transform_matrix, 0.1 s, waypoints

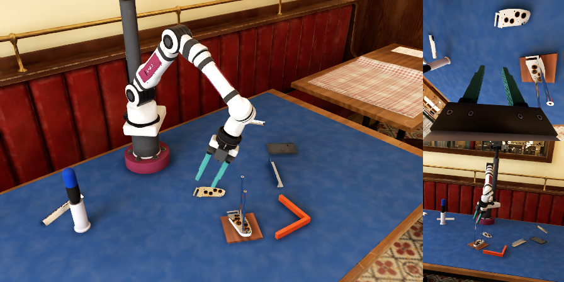R 259 -283 144, -39 -6 -92, 92 -10 -39, 40. Camera 354 -1134 804, -8 85 -52, 100 9 0
matrix: 0.064 0.916 -0.395 0.259 0.994 -0.095 -0.060 -0.283 -0.093 -0.389 -0.917 0.144; gripper: 0.040

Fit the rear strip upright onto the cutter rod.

matrix: 0.116 0.915 -0.386 0.215 0.993 -0.107 0.046 -0.315 0.001 -0.389 -0.921 0.147
